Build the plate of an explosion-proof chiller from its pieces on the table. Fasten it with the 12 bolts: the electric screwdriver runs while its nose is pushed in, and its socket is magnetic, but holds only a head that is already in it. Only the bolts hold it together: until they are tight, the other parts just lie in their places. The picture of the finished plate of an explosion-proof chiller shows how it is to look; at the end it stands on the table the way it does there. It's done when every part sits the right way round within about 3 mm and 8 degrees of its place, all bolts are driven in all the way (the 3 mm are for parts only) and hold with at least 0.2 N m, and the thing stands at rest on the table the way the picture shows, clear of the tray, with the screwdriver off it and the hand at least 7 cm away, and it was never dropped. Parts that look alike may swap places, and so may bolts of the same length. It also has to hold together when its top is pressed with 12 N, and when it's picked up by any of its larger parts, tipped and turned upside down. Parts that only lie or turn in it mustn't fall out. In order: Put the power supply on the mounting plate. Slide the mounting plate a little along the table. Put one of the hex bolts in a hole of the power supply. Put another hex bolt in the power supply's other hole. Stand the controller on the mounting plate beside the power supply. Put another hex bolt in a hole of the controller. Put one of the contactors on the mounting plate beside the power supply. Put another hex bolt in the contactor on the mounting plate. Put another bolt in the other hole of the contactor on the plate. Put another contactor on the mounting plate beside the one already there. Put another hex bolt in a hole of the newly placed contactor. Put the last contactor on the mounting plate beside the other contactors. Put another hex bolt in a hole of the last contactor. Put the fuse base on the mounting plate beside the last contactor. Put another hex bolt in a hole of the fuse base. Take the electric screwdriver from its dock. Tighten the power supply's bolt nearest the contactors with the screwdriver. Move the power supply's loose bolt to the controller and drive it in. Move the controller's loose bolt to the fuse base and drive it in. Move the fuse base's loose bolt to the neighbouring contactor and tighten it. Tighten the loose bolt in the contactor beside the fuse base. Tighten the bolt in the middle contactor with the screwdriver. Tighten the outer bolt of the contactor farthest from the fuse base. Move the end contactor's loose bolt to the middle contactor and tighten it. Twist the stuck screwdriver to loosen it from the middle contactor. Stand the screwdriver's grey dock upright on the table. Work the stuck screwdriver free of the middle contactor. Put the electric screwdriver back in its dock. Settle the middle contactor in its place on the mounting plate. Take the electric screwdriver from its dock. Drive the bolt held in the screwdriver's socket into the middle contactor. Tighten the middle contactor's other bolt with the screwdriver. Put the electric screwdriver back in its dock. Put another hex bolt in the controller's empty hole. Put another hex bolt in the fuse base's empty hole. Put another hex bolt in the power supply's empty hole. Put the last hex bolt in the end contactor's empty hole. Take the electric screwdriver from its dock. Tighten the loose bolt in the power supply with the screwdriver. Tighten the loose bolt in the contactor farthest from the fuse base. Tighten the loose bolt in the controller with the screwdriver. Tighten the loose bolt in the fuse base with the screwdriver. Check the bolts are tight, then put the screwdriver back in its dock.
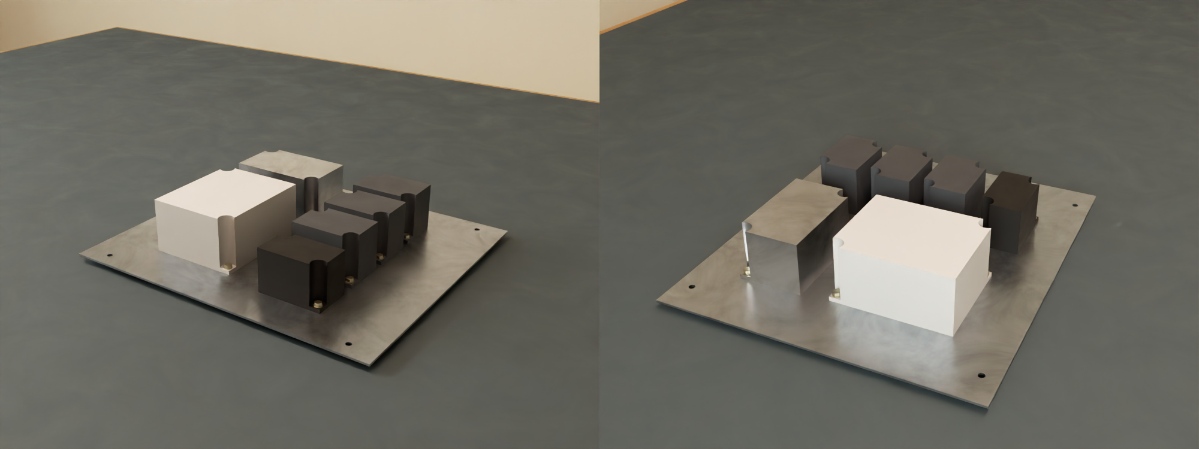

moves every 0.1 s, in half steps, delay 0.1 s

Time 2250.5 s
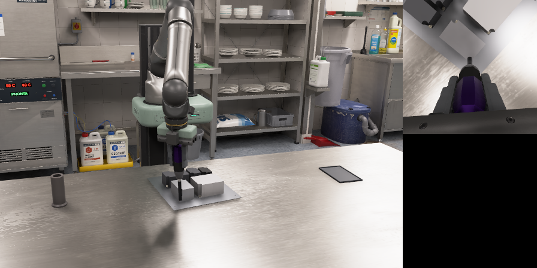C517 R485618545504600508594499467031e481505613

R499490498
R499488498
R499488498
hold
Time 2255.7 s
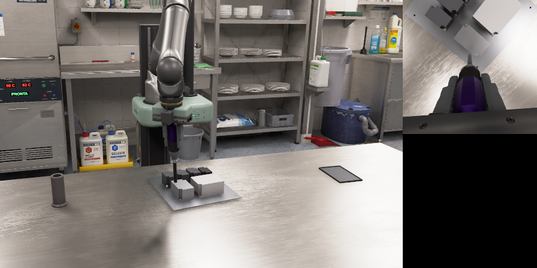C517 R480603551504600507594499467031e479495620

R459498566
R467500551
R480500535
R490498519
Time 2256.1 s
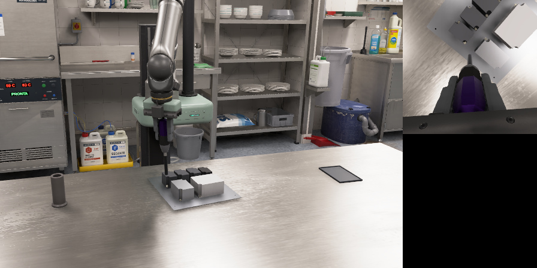C517 R473603563504600507594499467031e476487628

R495498507
hold
hold
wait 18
R501506504
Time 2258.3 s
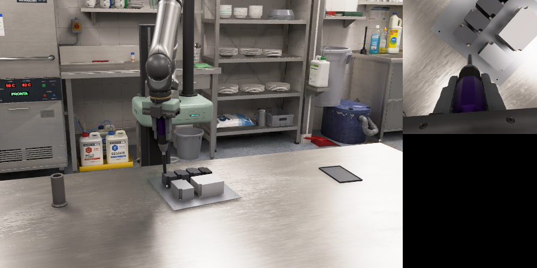C517 R472603565504600508594499467031e475485629

R503514510
R507526518
R507536520
R504540517
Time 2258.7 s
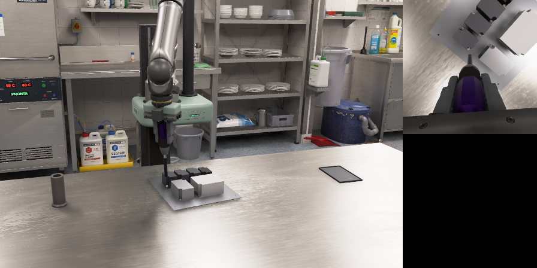C517 R473607568504600508594499467031e475486629

R502538512
R502528509
R501518504
R501510502500498500500
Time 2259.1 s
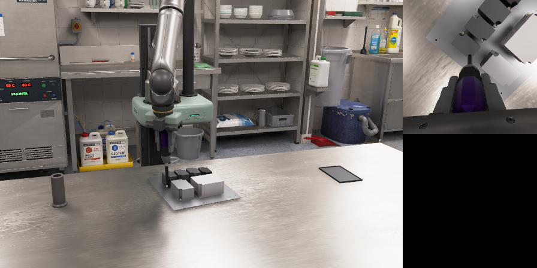C517 R473615570504600508594499467031e476489626

R500506500500494500500
R499504498499488498500
R497502497500480497500
R498502494499470496500
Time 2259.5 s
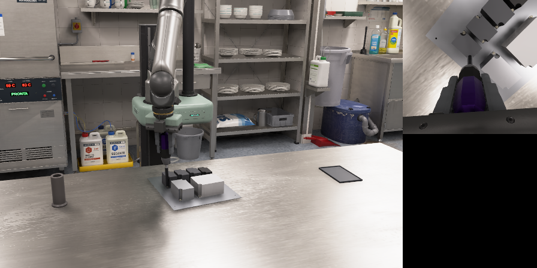C517 R473616570504600508597498476031e475490624

R499502496497460497500
R497502497495440494500
R496500498494422492500
R496500498492412491500
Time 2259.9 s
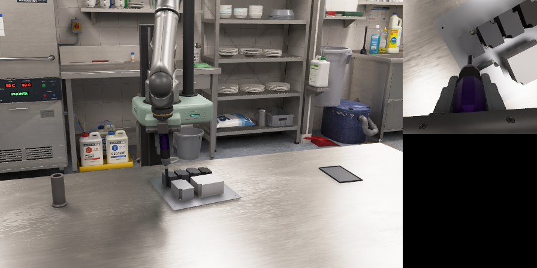C517 R474617571505599509599494513031e472490623

R497500497492408491500
R497500497494408492500
R497500497494408492500
R499500498494412492500
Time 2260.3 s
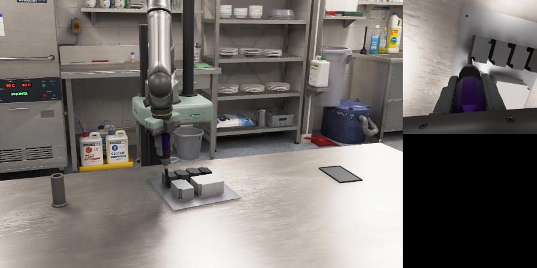C517 R473616572506599510566488574031e463489623

R497500500494416492500
R500500500494420492500
R501500502494426492500
R501500502495432494500
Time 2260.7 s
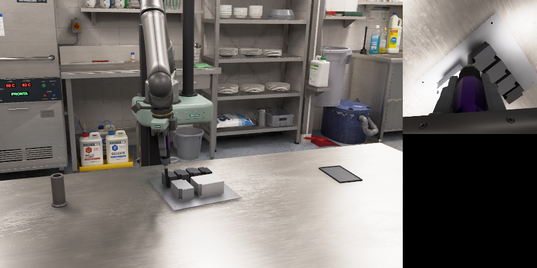C517 R473616574506599511508489599031e456490622

R501500502496440495500
R501500502496456495500
R501500502497472497500
R502500499499486498500
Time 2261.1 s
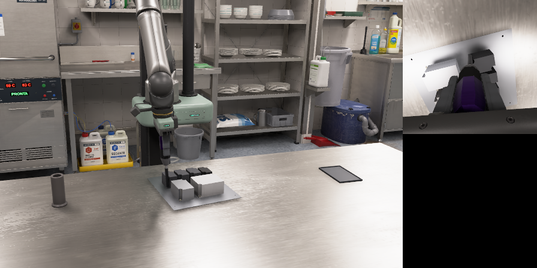C517 R472616574506599511468492594031e452490623

R502500499
hold
hold
hold
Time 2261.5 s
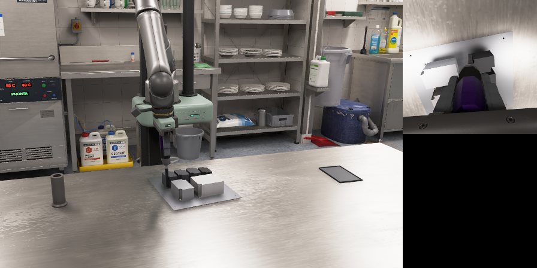C517 R472616574505599511464492593031e451490622

hold
R500500500
hold
R500500503497500500500
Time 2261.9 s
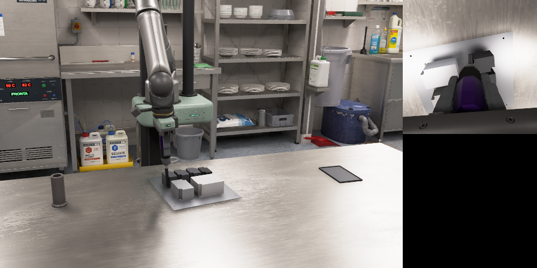C517 R472616574505599511464492593031e451490622

R501502504
R502502506496500501500
R501504504
R501506502
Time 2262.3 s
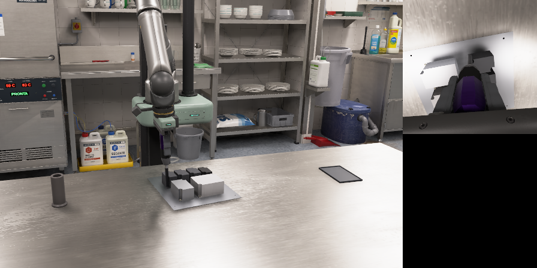C517 R472616575505600508464494593031e452489623

R501506502
R501506502
hold
R501506502500502500500
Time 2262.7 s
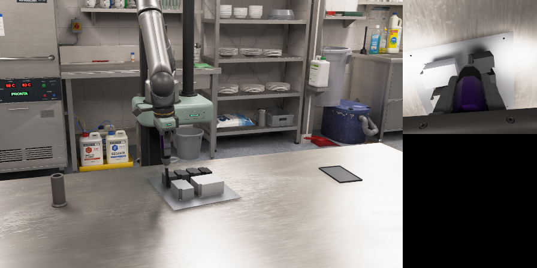C517 R472617575505600508464494593031e452489623

R501508502500510500500
R501508502501518502500
R501506502501528502500
R501506502501536502500
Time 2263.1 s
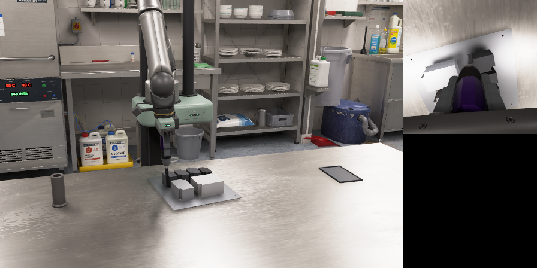C517 R473617575505600508474493596031e453489623

R500506500503538503500
R500506500503540503500
R501506502501540504500
R501506502501540504500
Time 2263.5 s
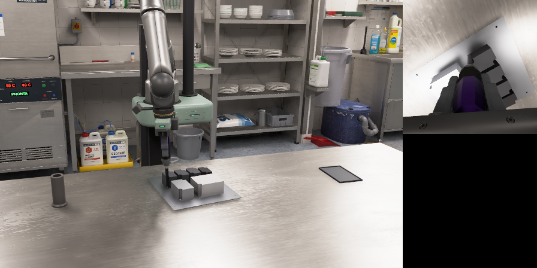C517 R473617575505600508503492600031e456489623

R501506502503540503500
R500506500501540502500e521502498
R500506503501540502500
R501506502501540504500
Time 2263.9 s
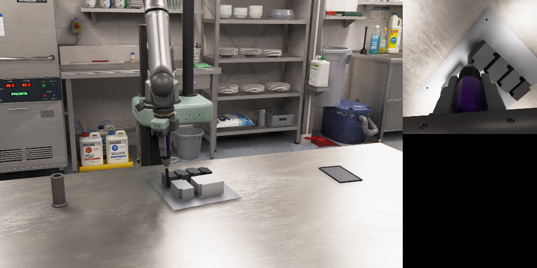C517 R474617575505600507533491594031e460488624

R501508502501538504500
R501508502503540503500
R501508502501540502500
R501508502501540502500
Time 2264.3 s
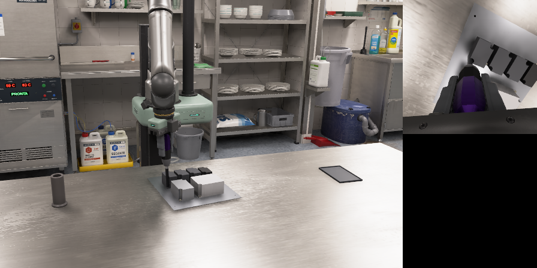C517 R474618574505600507560492579031e464488624

R501506502503540503500
R500508500503540503500
R500508500501540502500
R501508502501540502500
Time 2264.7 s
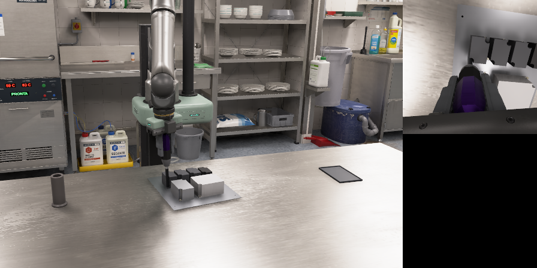C517 R474618574505600506581492558031e467488624

R501508502501540504500
R503506500501538504500
R500506500503538503500
R500508500501540502500
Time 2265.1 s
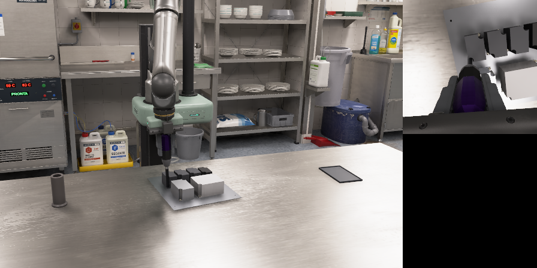C517 R474618573504600506595494531031e470489624

R501508502500540503500
R501508502501540504500
R500508500503540503500
R500508500501540502500
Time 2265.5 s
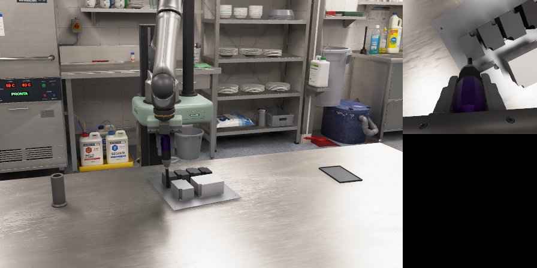C517 R474618572503600506600496502031e474489625

R498508501500542503500
R501508502501538504500
R500508500501530504500
R498508501501520502500
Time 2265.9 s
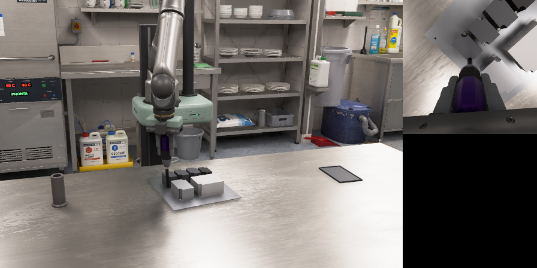C517 R474619572503600506596499473031e476490625

R498510501500510500500
hold
hold
hold
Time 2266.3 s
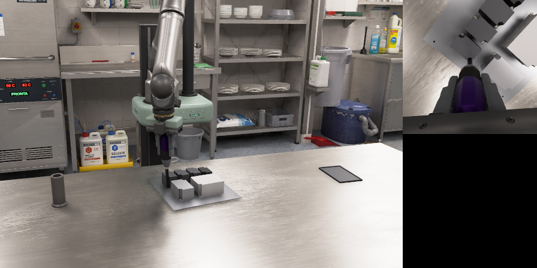C517 R474619572504600506594498467031e477490625

hold
hold
hold
hold
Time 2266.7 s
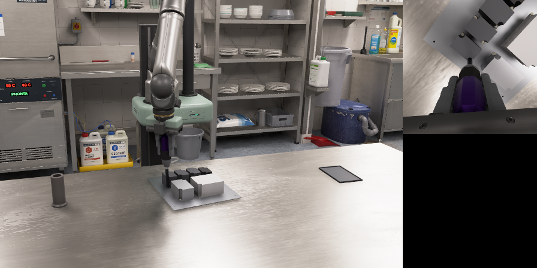C517 R474619572504600506594498467031e477490625

hold
hold
R501508502
R501504502
R500500500
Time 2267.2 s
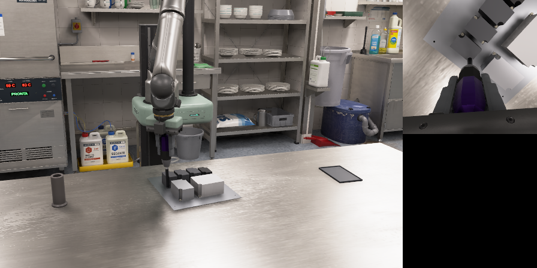C517 R474619572503600505594499467031e477490625

R500496500
R499492498
R500492500
R499490498
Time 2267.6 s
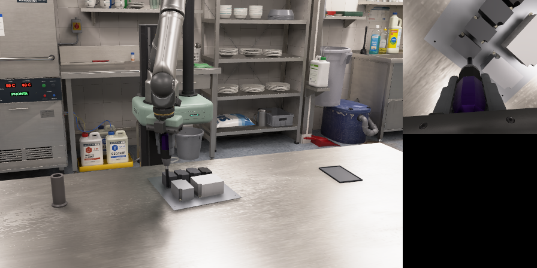C517 R474618572503600506594499467031e477489625

hold
R500496500
hold
hold
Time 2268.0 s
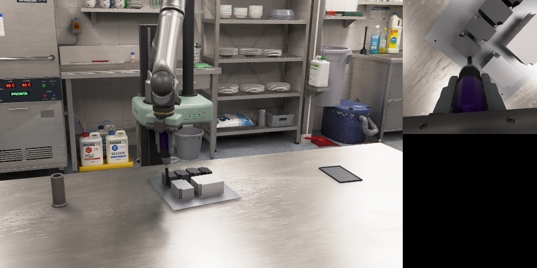C517 R473616571503600505594499467031e477488626

hold
hold
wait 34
R500492497
R500484497
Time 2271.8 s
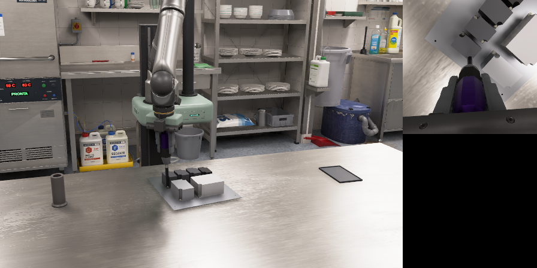C517 R473616571503600505594499467031e477488626

R499468496
R499454496
R507450496
R520456502498500501500
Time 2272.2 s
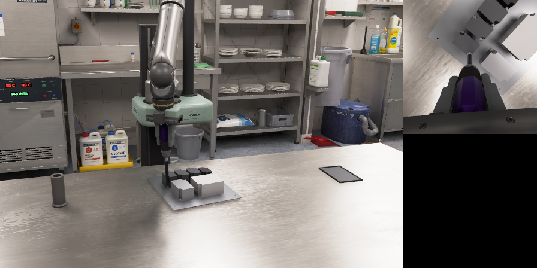C517 R474607570503600505594499467031e477484631

R540470510495500504500
R562484521493500504500
R577494526491500502500
R584502528491500502500
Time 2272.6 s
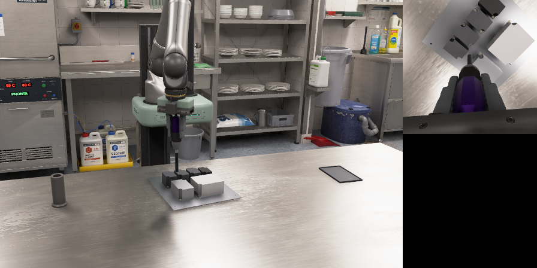C517 R484603573501600501594499467031e481481637

R588504530493500504500
R592502532493500504500
R585500530491500502500
R574500526491500502500
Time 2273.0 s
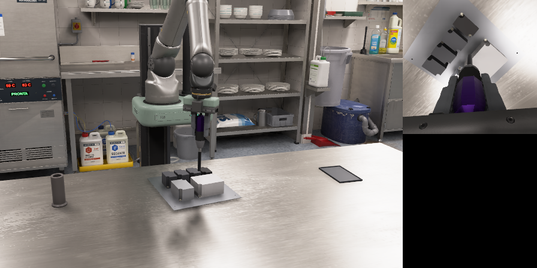C517 R504604580499600494594500467031e490480644

R556498520494500502500
R539498515496500501500
R519498507
hold
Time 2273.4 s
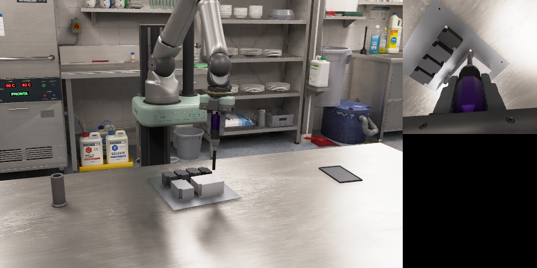C517 R515604584497599490594499467031e497480649

hold
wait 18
R500500500
R500506500
R502516499
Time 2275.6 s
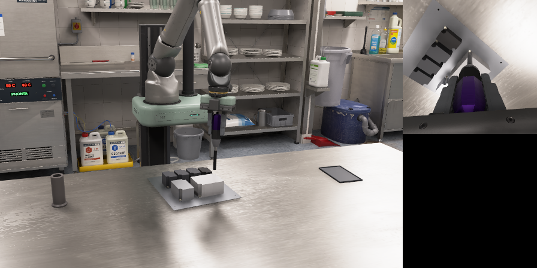C517 R516604584497599490594499467031e497480649

R500530497
R497542497
R495540497
R495530497
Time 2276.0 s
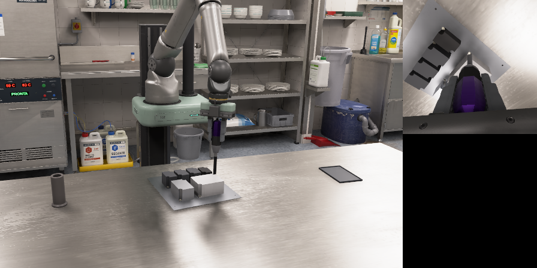C517 R515611584497599490594499467031e499483645

R499518498
R502508499498498501500
R500504500498492501500
R500502503501486502500
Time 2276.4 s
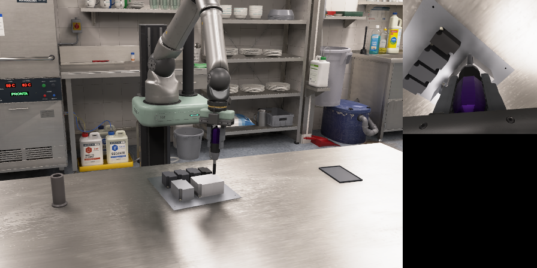C517 R515616583497599490595499468031e501486642

R500502503501478502500
R501502504500470503500
R501502504501452504500
R501502502502430506500
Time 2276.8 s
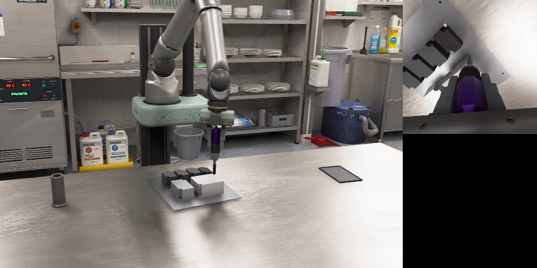C517 R515616584497599489599501484031e499486642

R501502502505416506500
R501502502505408506500
R504502502505404506500
R503500503506404508500
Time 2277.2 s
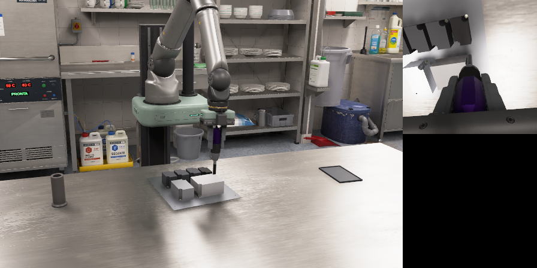C517 R516617585498599489590507544031e494485639

R503500503506406508500
R501500502507412505500
R501500502507418505500
R500502500505422503500
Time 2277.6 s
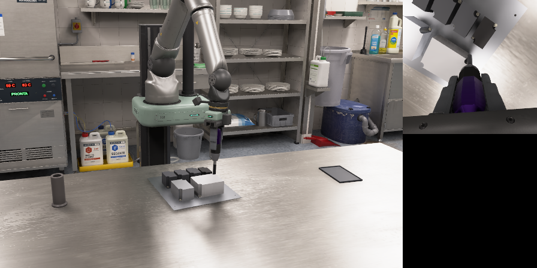C517 R516617586498600490538510592031e488485635

R502502499504426505500e477504482
R500500497504432505500
R500500497503448503500
R500500497503466500500
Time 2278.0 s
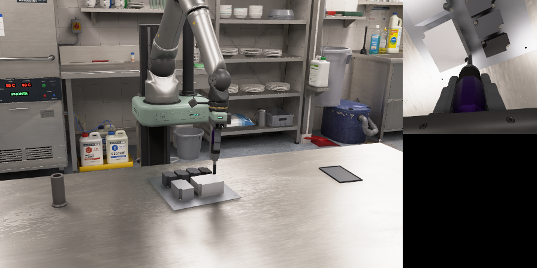C517 R515617587498600492481507598031e483485632

R502500499500482500500
R502500499500494500500
hold
R500500500500500497500
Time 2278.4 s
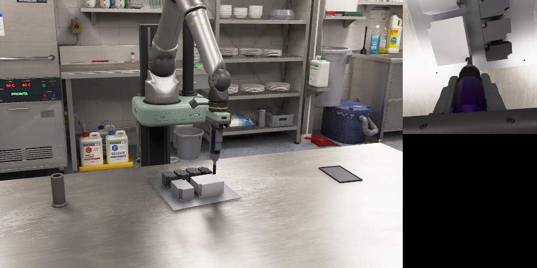C517 R514617587498600493465506593031e481486630

hold
hold
hold
hold
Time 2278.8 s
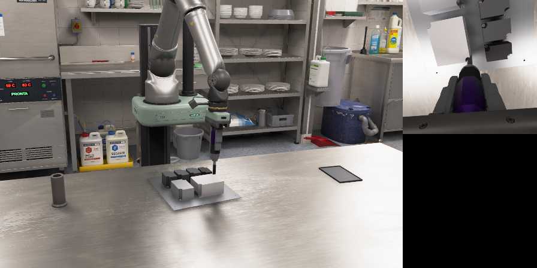C517 R514617587498600493465506593031e481486630

R502502499
R500502497503500497500
R499502496
R496504495503500497500
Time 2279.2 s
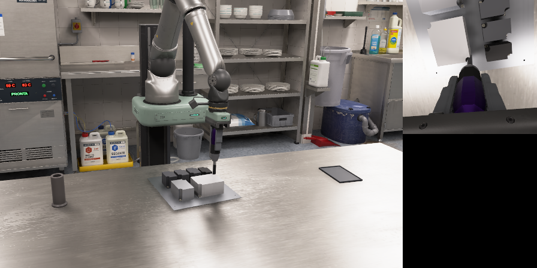C517 R514617586498600494465505593031e481486630

R497504497503500497500
R499506498
R500508500
hold
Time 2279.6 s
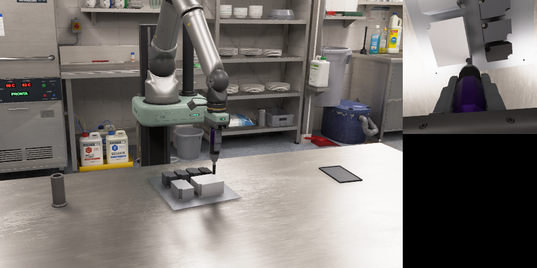C517 R513617586500600496465504594031e479487628

R500508497500502500500
R502508499500506500500
R502508499499518498500
R500508500499530496500
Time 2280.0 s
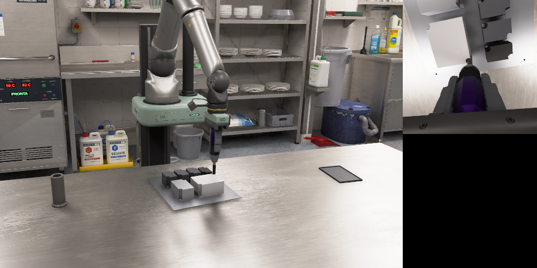C517 R514617585499600496467503594031e480487628

R499506498499536496500
R500506500500540497500
R500506500499542498500
R500508500497542497500
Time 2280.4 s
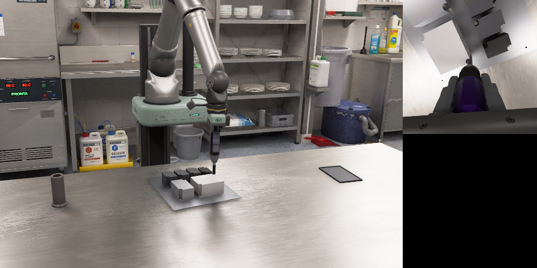C517 R514618585500600496492504600031e482487629

R500508500499540496500
R500508500500540497500
R502508499499542498500
R500508500499542498500
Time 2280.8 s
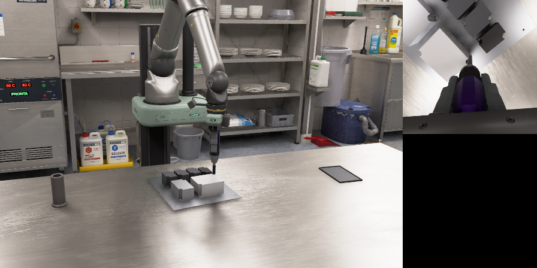C517 R515618585500600495523505597031e485487631

R500508500499540496500
R499508498499542496500
R500508500499542498500
R500508500499540498500
